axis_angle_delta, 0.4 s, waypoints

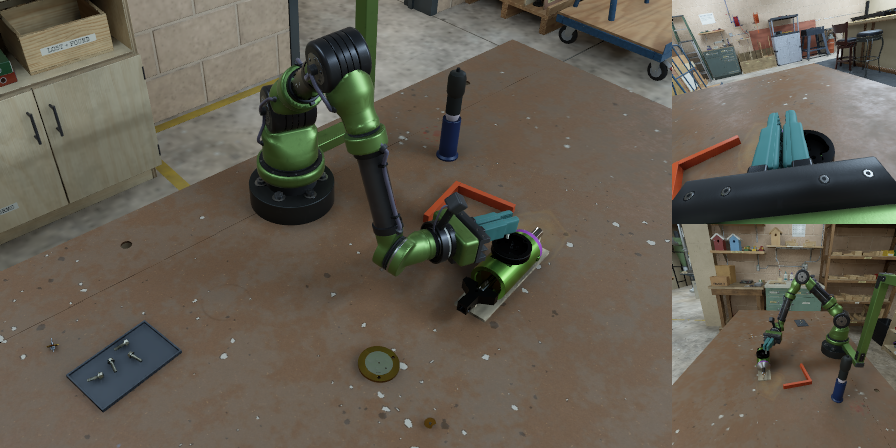R 403 152 118, 26 96 -7, 97 -26 2, 7. Camera 884 -635 871, -58 49 -65, 65 76 0

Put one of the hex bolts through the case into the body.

position: 0.0 0.0 -0.6; rotation: -0.93 0.32 -0.19 0.2; gripper: 0.0
